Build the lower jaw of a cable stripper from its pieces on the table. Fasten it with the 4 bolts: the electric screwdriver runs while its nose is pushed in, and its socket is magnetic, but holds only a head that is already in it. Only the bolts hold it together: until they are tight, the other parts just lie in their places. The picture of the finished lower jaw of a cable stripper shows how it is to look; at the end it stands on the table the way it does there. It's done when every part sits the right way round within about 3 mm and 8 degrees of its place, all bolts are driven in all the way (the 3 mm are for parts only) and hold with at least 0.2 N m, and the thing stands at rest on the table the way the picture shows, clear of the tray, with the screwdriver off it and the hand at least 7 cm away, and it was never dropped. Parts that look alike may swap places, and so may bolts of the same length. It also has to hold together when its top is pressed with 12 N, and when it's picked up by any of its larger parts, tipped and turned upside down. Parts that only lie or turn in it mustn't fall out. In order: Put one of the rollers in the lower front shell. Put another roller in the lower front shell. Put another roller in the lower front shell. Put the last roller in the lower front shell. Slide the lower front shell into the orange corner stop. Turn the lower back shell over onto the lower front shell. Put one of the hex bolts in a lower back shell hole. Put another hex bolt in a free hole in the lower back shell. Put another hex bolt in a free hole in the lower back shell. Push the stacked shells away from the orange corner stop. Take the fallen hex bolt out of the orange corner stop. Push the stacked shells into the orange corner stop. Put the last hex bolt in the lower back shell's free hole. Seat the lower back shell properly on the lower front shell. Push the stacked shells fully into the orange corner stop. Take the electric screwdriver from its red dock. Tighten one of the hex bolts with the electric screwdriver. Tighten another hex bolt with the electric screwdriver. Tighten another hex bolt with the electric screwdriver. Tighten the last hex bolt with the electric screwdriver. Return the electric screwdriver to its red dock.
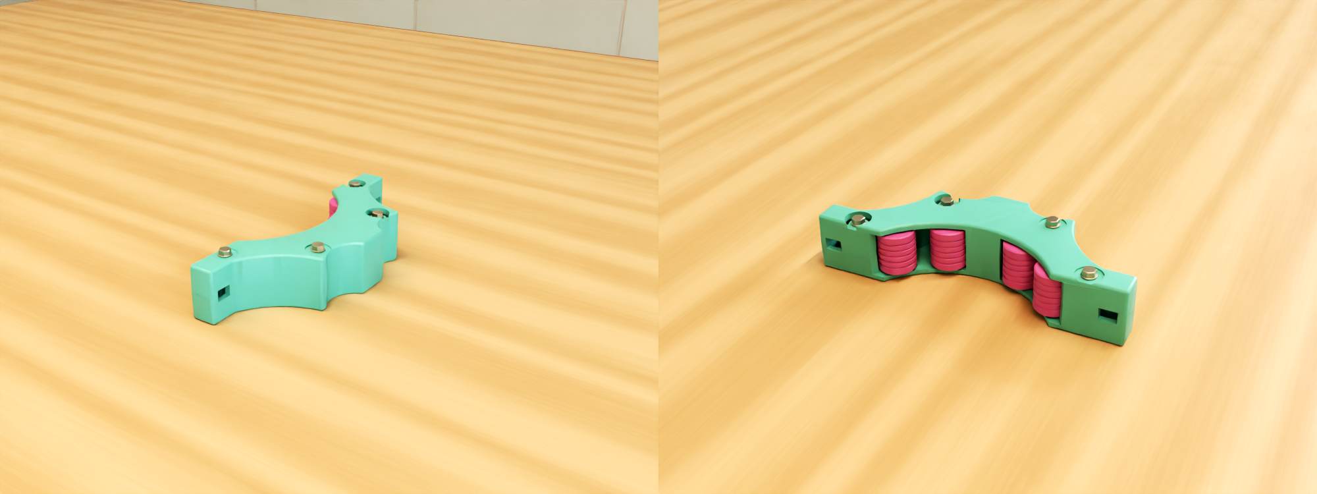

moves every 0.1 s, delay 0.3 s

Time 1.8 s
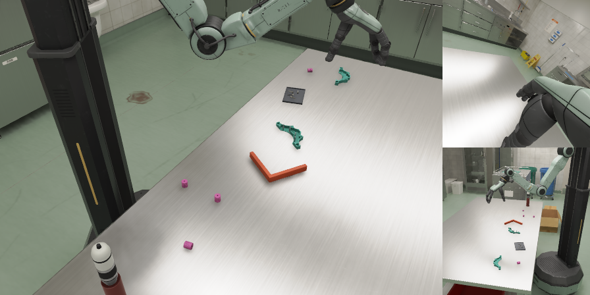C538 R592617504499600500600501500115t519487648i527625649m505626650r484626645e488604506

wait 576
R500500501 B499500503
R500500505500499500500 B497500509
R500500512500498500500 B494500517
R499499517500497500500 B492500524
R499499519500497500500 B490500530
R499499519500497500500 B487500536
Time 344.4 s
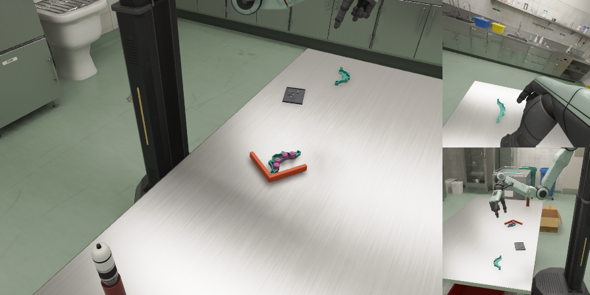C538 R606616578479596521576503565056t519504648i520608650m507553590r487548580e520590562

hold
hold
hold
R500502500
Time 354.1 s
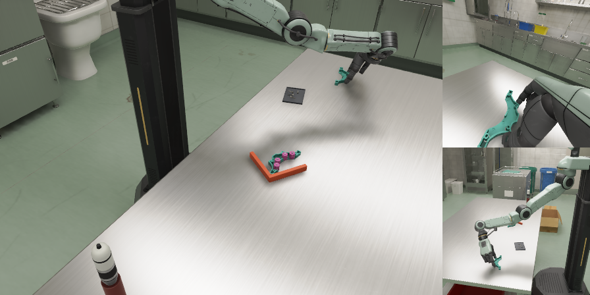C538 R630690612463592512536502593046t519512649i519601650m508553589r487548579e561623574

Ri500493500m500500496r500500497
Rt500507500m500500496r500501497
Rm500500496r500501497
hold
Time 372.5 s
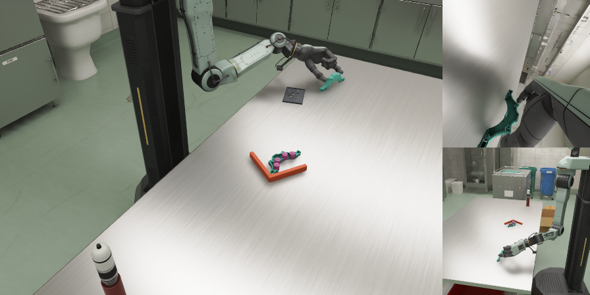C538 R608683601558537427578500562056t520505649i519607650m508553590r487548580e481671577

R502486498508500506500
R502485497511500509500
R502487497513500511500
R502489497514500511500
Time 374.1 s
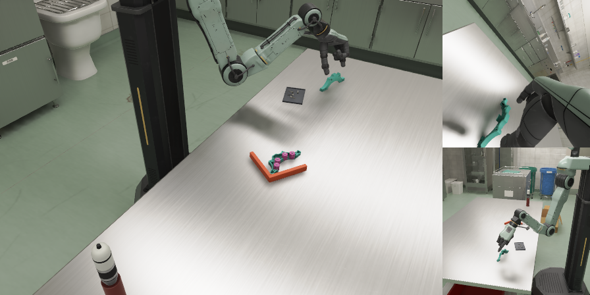C538 R610673599519595476578500563056t520505649i519607650m508553590r487548580e510665578

R503500497514500512500
R503500496514500511500
R502500496515500511500
R502501496515500511500
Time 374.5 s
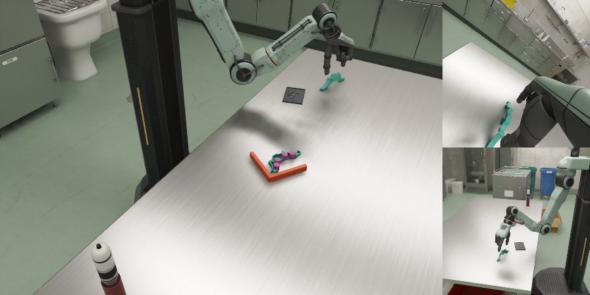C538 R610673599501600498578501563056t520505649i519607650m508553590r487548580e518662574

R503502496514500511500
R503502497514500512500
R502503497514500512500
R502503496514500511500
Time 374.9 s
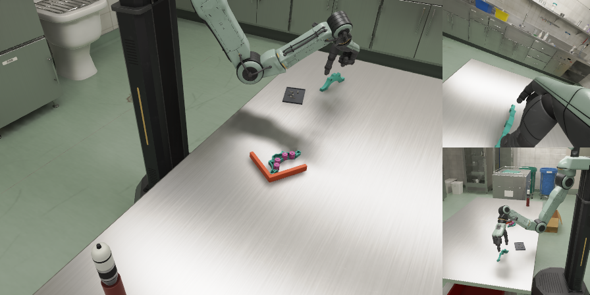C538 R610673598484597519578500563056t520505649i519607650m508553590r487548580e524658569

R502503497514500511500
R502503498514500511500
R502504497513500510500
R502507498510500508500
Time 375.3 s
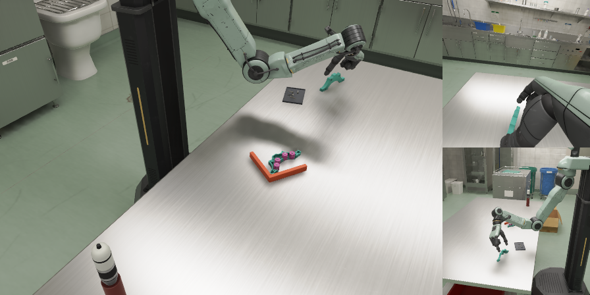C538 R611674597467586539577500564056t520505649i519607650m508553590r487548580e529655564

R501508498507501506500
R500507499504501503500
R500506500
R500503500500500500500
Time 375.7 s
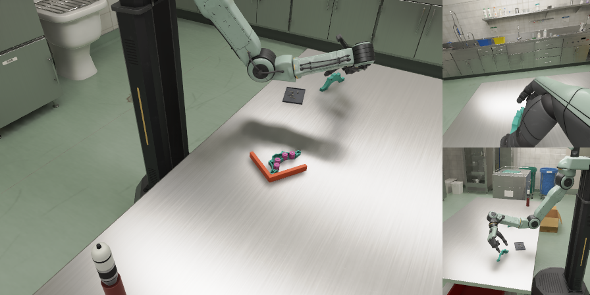C538 R611675597455572553577500564056t520505649i519607650m508553590r487548580e533652561

hold
hold
hold
hold
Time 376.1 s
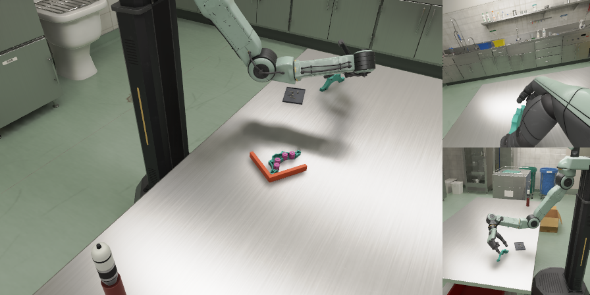C538 R611677597454570555577500564056t520505649i519607650m508553590r487548580e533652561

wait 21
R500501500
R500503500
R500507501
R500510501
R500510501
R500508500
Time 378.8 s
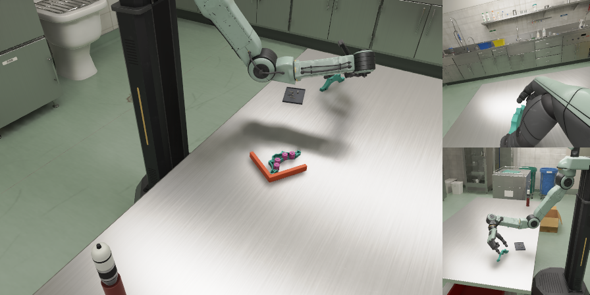C538 R611678597455570555577500563056t520505649i519607650m508553590r487548580e532652561

R500505500
hold
hold
Rt500501500i500499500
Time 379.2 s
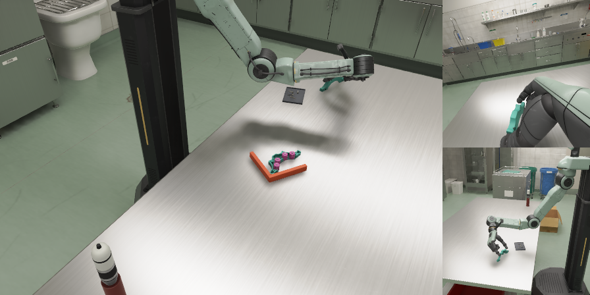C538 R611682597454570555577500564056t520505649i519607650m508553590r487548580e532652561

hold
Rt500505500i500495500m500500498r500500498
Rt500507500i501494500m500499496r500500496
Rt500507500i501494500
Rt500499500i500502500m500500502r500500502
Rt500497500
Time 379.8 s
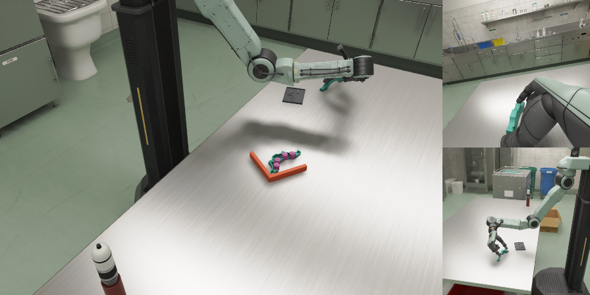C538 R611682597454570555577500563049t520509649i520603650m508552588r487549578e532652561

Rt499496500i499504500
Rt500501500i500498500
Rt500504500i500496500m500500499
Rt500508500i500493500m500500496r500500497
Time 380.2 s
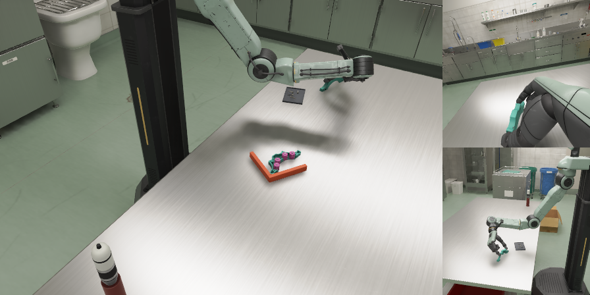C538 R611682597455570555577500563051t520508649i519605650m508552590r487548579e532652561

Rt500507500i500494500r500500496
Rt500507500i500494500m500500496
Ri501494500m500500496r500500497
Rm500500496r500500497
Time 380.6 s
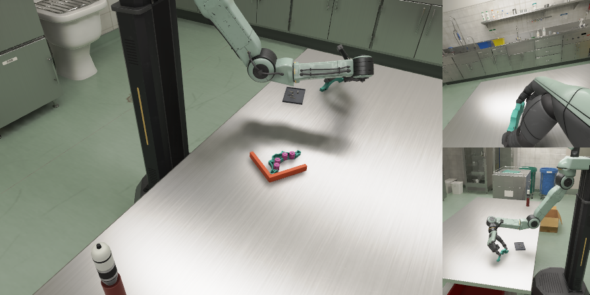C538 R611682597455570555577500563046t519511649i519601650m508553586r487549577e532652561

Ri501494500m500500496r500500497
Rm500500496r500501497
Rr500501497
Rm500501498
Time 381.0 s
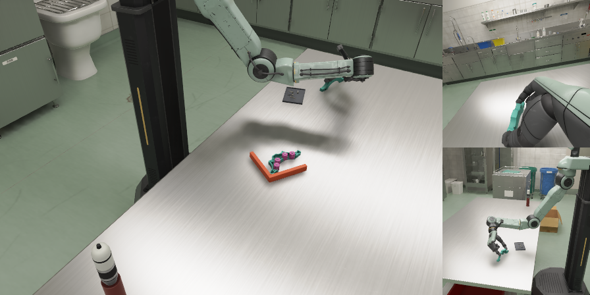C538 R611682597454570555577500563046t520512649i520601650m508553581r487549573e532652561

Rr500501498
hold
hold
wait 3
R500499500
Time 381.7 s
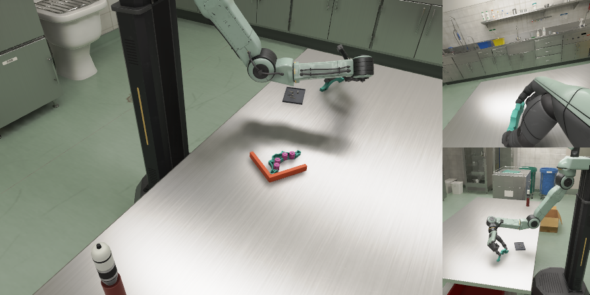C538 R611682597454570555577500563046t519512649i520601650m508554578r487550569e532652561

R500496500i500494500
R500492498t501507500
R500488494499499499500
R500486487497499498500
R499487476495500496500
R496490466493499494500
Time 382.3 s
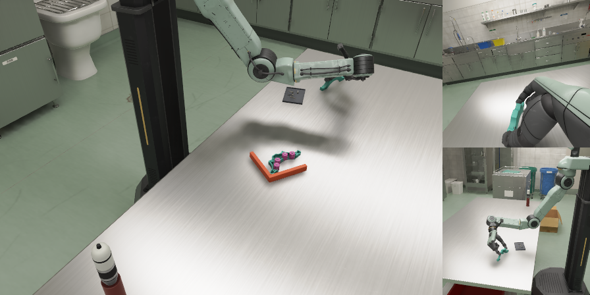C538 R611680597455570555577500564046t519512649i519601650m508554578r487550569e533652560

R494492458491499492500
R493495454489499491500
R491496453489499491500
R488496453489499491500
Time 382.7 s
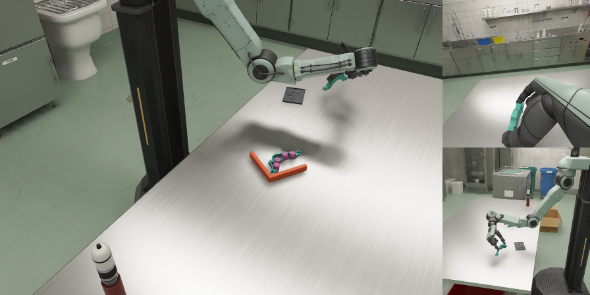C538 R611675584460578548577500564046t520512649i519601650m508554578r487550569e531652556

R485496453488498491500
R483496453488498491500
R482498453488499491500
R480499454488499491500
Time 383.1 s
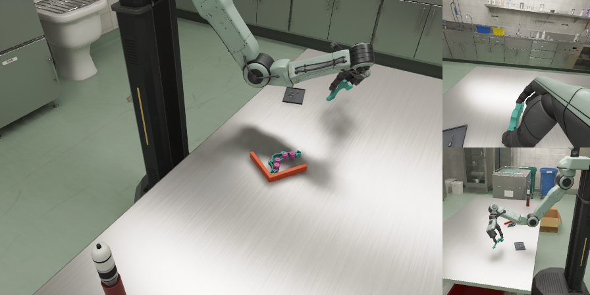C538 R607674563472590533576499565046t520512649i519601650m508554578r487550569e527654550

R479501456488498490500t500506500
R477502457488498490500
R475502457488499491500
R472502459488499491500
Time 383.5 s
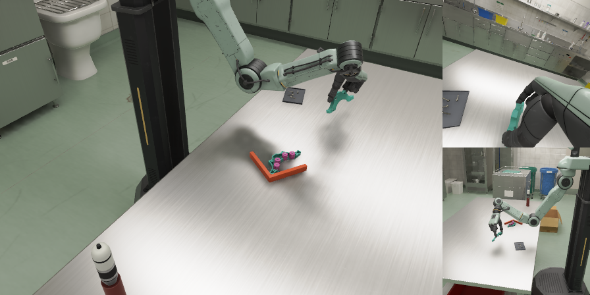C538 R599673541487598516575499566046t520512649i519601650m508554578r487550569e519657546

R470502462488499490500
R467502463488499490500
R465502464488499490500
R464503465488499490500
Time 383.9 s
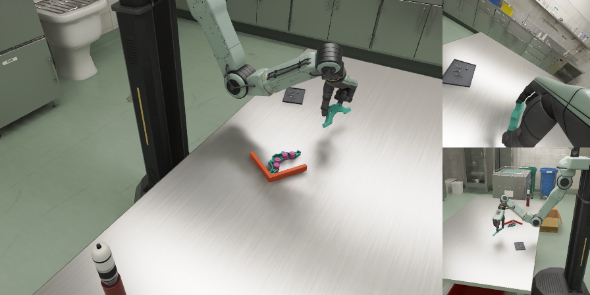C538 R588674522502600499574499567046t520512649i519601650m508554578r487550569e508661545

R463505466488499490500
R461506467488499489500
R459506469488499489500
R458506472487499489500i501493500
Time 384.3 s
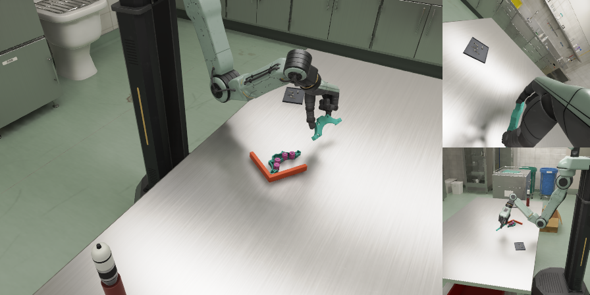C538 R573675505519596481573499568046t520512649i519601650m508554578r487550569e495666547

R457507474487499489500
R457508476488500490500
R460509478489500490500
R467511482490500492500
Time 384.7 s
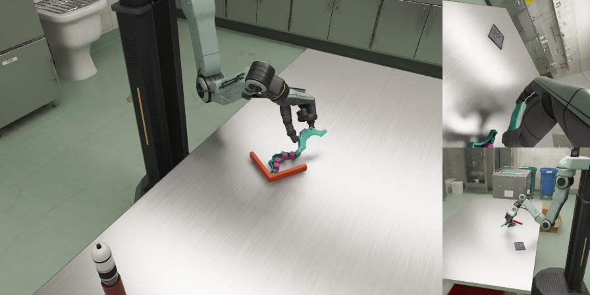C538 R556677491537586465572498570045t520512649i520600650m508554578r487550569e482669554

R476512488493500494500
R485510493496500497500
R494508498498500499500
R499505500
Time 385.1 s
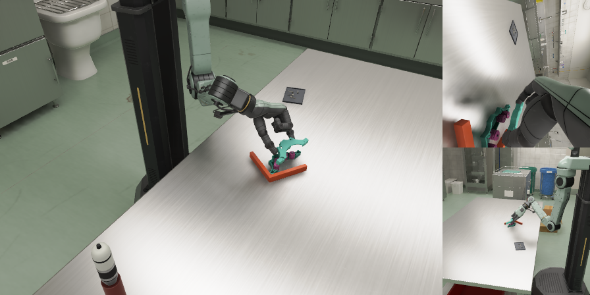C538 R540681482549573453571498570045t520512649i520600650m508554578r487550569e476671561

hold
hold
hold
hold
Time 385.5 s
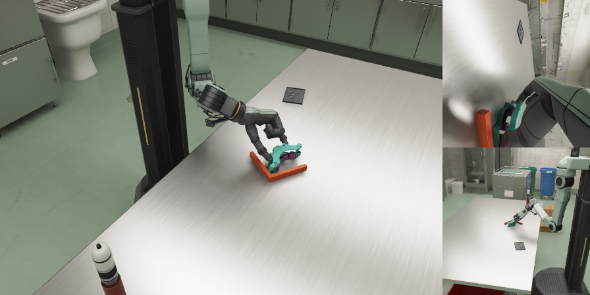C538 R537684481551571451571499571045t520512649i520600650m508554578r487550569e475671563

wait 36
Ri500494500
hold
hold
hold
hold
hold
hold
hold
hold
hold
hold
hold
R500501500499500499500
R500503501496500497500
R500505502494500494500
R499508503493501493500
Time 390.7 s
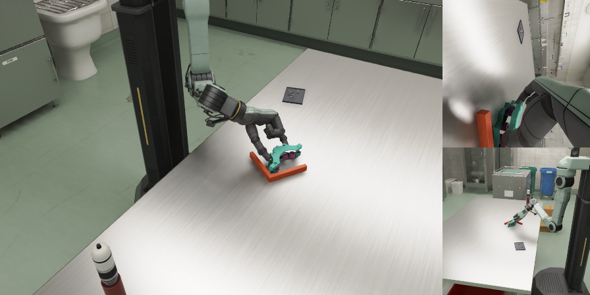C538 R537684481551571450571499571045t520512649i520600650m508554578r487550569e475671563

R499508502493501494500
R500506501496500496500
hold
R500501500
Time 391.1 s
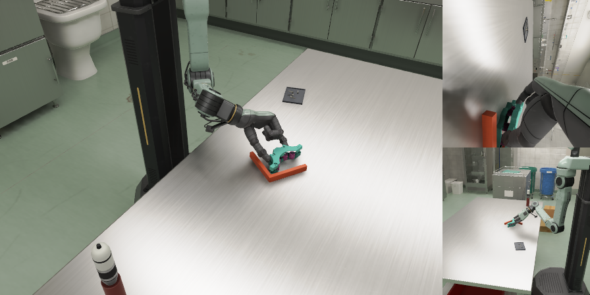C538 R538686481556560444571499570045t520512649i520600650m508554578r487550569e474672571

hold
hold
hold
hold
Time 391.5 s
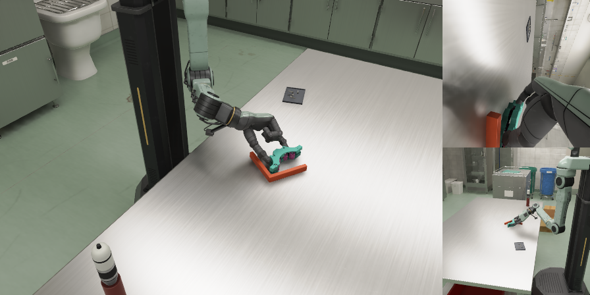C538 R538687481557559443571499570045t520512649i520600650m508554578r487550569e474672571

hold
hold
hold
hold
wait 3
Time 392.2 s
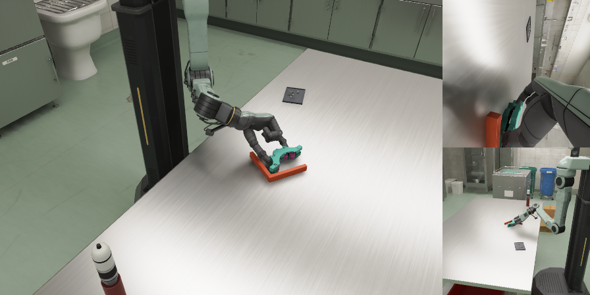C538 R538687481557559443571499570045t520512649i520600650m508554578r487550569e474672571

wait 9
R500501500
R500502500499500500500
R500503501
R499503500
R499503500
R499503500
R499503500
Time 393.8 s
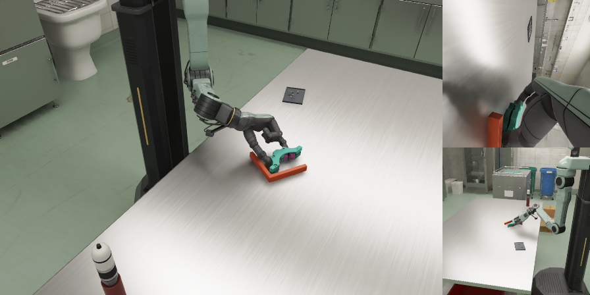C538 R538688481557559443571499570045t520512649i520600650m508554578r487550569e474672572

R500502500
hold
hold
hold
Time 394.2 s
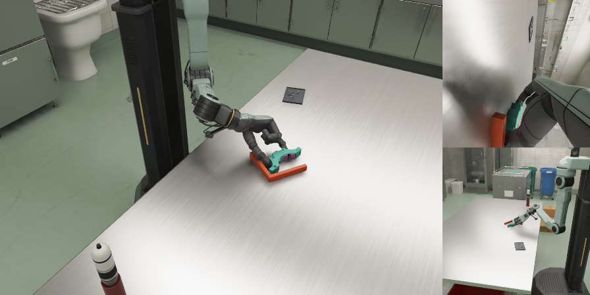C538 R537689481557559443571499570045t519512649i519600650m508554578r487550569e474672572

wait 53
Rt501505500i501496500
Rt500502500i500498500
Rt500499500i500501500
hold
Rt500499500i500501500
Rt500499500i500501500
Rt500497500i500503500
Rt500496500i500503500
hold
Rt501497500
Rt501497500
hold
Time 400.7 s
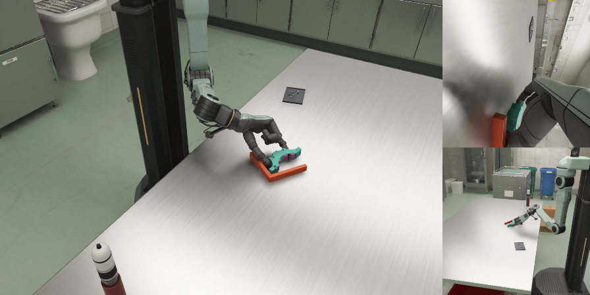C538 R537690481557559443571499570052t518508649i519604650m508554578r487550569e474672572

hold
Rt502497500
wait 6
Rt502497499
hold
Rt503496499
Rt503496500
hold
hold
Rt503496500
hold
hold
R499501500
hold
Rt503496500
hold
hold
Rt503496500
hold
hold
hold
Rt504496500
hold
Rt503496500
hold
hold
Rt502496500
hold
hold
Rt501496500
hold
hold
Rt501497500
hold
Rt500497499
hold
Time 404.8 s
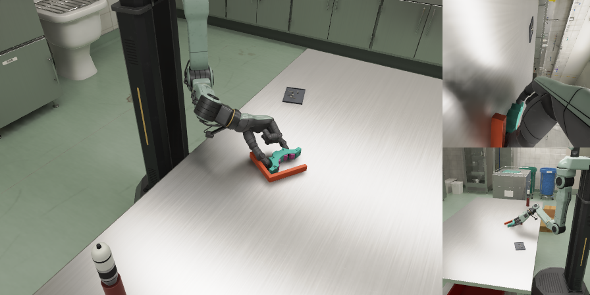C538 R537690481557559443571500570053t517507649i519604650m508554578r487550569e474672572

hold
Rt500497500
hold
hold
Rt501498500
hold
hold
Rt501499500
hold
hold
hold
hold
Rt501499500
hold
hold
Rt501500500
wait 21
Rt500501500
hold
hold
Rt501500500
Rt502499500
hold
Rt503499500
hold
Rt503499500
Rt503498500
Rt503498500
hold
Rt504498500
hold
hold
hold
Rt504497500
hold
hold
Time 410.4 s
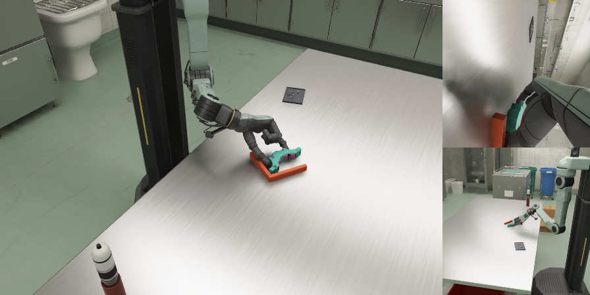C538 R538689481557559443571500571052t519507649i519604650m508554578r487550569e474672572

hold
Rt505497500
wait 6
Rt505496500
hold
hold
R499500500
R499497500
R499493500t504497500
R499488500t502497500
R499485499t499498500
R500484499t497501500i500501500m500499504r500499504
R500485500t497502500m500500507r500499506
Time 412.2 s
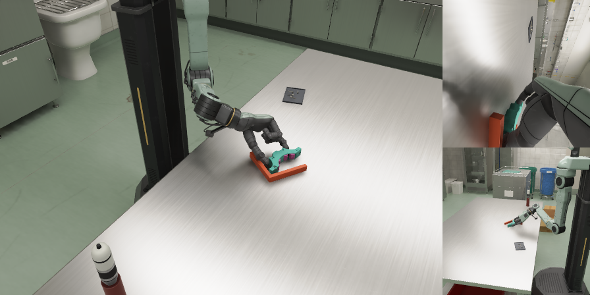C538 R537687481557559443571500570054t523505649i519604650m508554578r487550569e474672572

R500490500m500499508r500499507
R500494500m500500506r500499506
R500497500m500500504r500499504
Rm500500503
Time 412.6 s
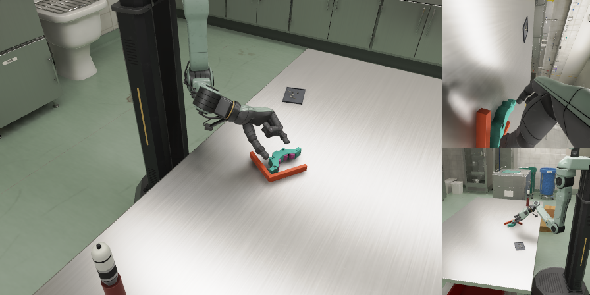C538 R537681481557559443571499570054t520505649i519605650m508553582r487549573e474672570

Rr500500501
hold
Rr500500501
hold
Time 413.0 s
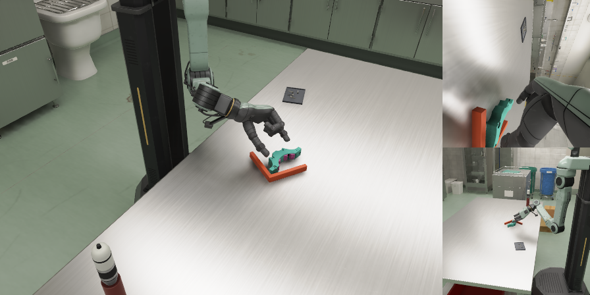C538 R537680481557559443571499570053t520506649i519605650m508552590r487548580e474672570

Rt500498500i500503500
Rt500492500i500510500
Rt500486500i501512500
Rt500485499i501511499
Rt500490498i500510498
hold
Ri500503499
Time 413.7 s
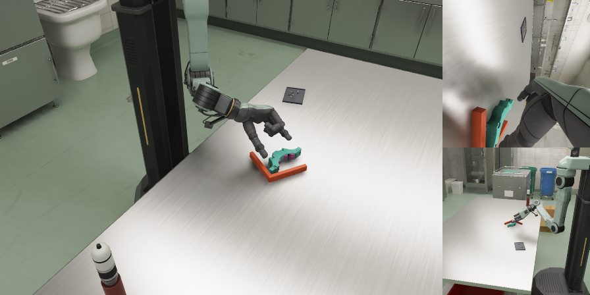C538 R537680481557559443571499570074t519492649i520618650m508552590r487548580e474672570

hold
hold
hold
hold
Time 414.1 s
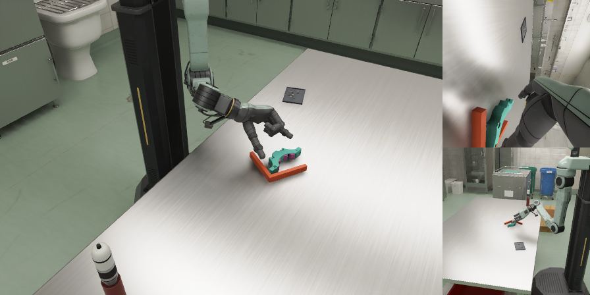C538 R537680481557559443571499570082t519487647i520625648m508552590r487548580e474672570

hold
R502499505501500501500
R504498512503501503500t500506502i500493502
R507498523505501505500t500510502i500489502
R510497533508502507500t500512501i500488501
R513496540510502509500t500511500i500489500
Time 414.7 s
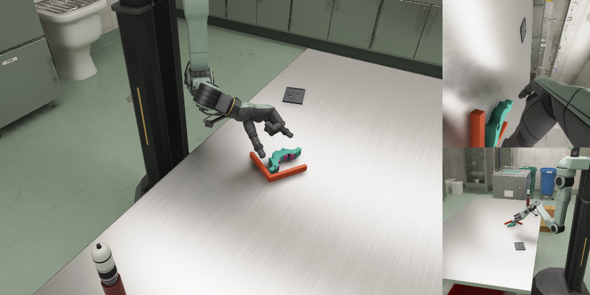C538 R538680484556561444572499570080t519489648i520623649m508552590r487548580e474672571

R515495545511502510500t500508499i500490500
R516496547512502510500t500508500i500490498
R516498547513502509500t500508499i500490492
R516498546513502509500t500509493i501491487
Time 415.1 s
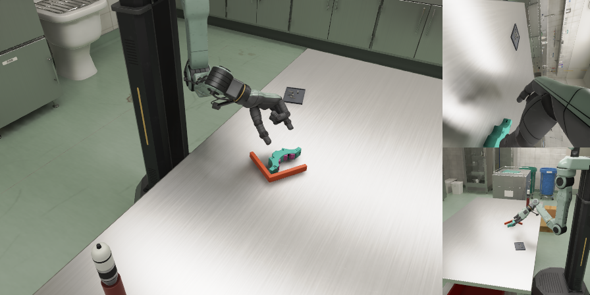C538 R543679501544575451574500567057t520504649i520607650m508552590r487548580e472671577

R517499545513502509500t501510486i502492484
R517500545513502509500t501509484i502492489
R517501545514502509500t502507487i502491495
R516502546514502509500t501508493i501490499
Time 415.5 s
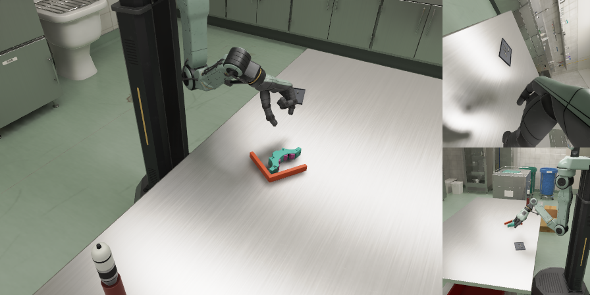C538 R549678522530589465577499564037t520516642i521592636m508552590r487548580e470671578

R516502547514502509500t501509497i501490499
R515503547514502508500t500509499i501490500
R514504546514502508500i500495500
R514505545514502508500t500506500i500495500
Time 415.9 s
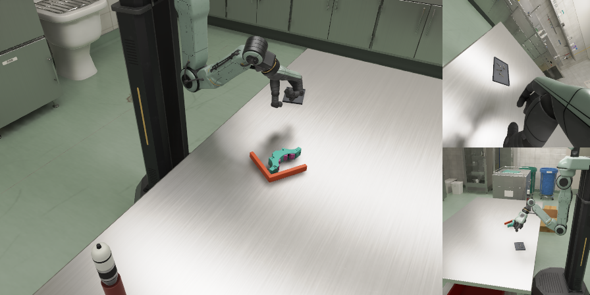C538 R555679544514597482580499560020t522527629i523580631m508552590r487548580e471672575

R515506545515502508500t500507500i500495500
R515510542514502507500t500509500
R513514539513502506500t501500499i501496498m500500499r500500499
R509516531510501505500t501505497i502491496m500500497r500500497
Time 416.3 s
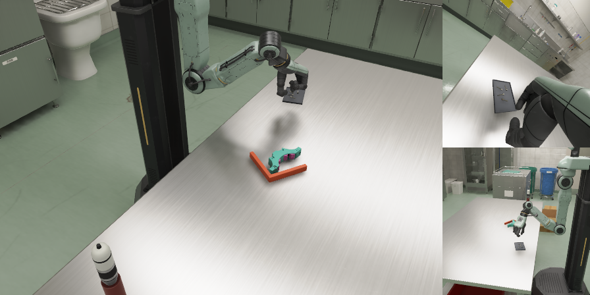C538 R561681565501600501582499557007t522536629i524572631m508552590r487548580e473672573

R506516521507501503500t501510494i502487493m500500496r500500496
R504514511505501501500t501513494i502488494m500500496r500500496
R502511504t499499503i498508504m500500503r500500503
R501506501m500500503
